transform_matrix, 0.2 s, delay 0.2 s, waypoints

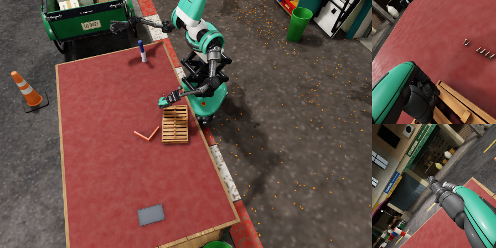R 608 -352 286, 64 76 4, 76 -64 3, 0, tips 64 96 80, 23 80 105, 5 84 111, -13 78 105, -32 68 91. L 600 354 47, 0 0 -100, -51 86 0, 0, tips 21 -44 81, 17 -48 125, 6 -44 74, -10 -40 66, -22 -38 60. Base. Camera 1102 1458 1579, -29 -48 -83, -84 54 -2
right matrix: -0.048 0.764 0.644 0.608 -0.007 -0.645 0.764 -0.352 0.999 0.032 0.036 0.286; gripper: 0.000; thumb: 0.064 0.096 0.080; index: 0.023 0.080 0.105; middle: 0.005 0.084 0.111; ring: -0.013 0.078 0.105; little: -0.032 0.068 0.091
left matrix: -0.860 -0.509 0.003 0.600 -0.509 0.860 0.001 0.354 -0.003 -0.001 -1.000 0.047; gripper: 0.000; thumb: 0.021 -0.044 0.081; index: 0.017 -0.048 0.125; middle: 0.006 -0.044 0.074; ring: -0.010 -0.040 0.066; little: -0.022 -0.038 0.060
base: 0.000 0.000 0.000

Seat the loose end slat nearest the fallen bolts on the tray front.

right matrix: -0.049 0.768 0.639 0.608 -0.010 -0.640 0.769 -0.352 0.999 0.031 0.039 0.286; gripper: 0.001; thumb: 0.065 0.096 0.080; index: 0.023 0.079 0.105
left matrix: -0.860 -0.510 0.000 0.599 -0.510 0.860 -0.011 0.355 0.005 -0.009 -1.000 0.044; thumb: 0.021 -0.045 0.081; ring: -0.010 -0.040 0.065; little: -0.022 -0.039 0.060
base: 0.000 0.000 0.001
